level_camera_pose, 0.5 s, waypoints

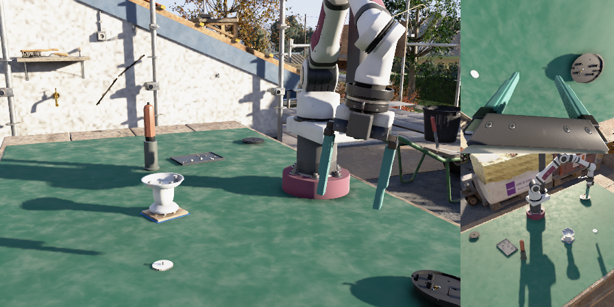R 187 248 728, -12 99 3, 90 12 -42, 78. Camera 391, 0 24 97, 100 1 0
R547562432488599503590512458078

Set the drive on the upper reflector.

R579580417486599499599514499078
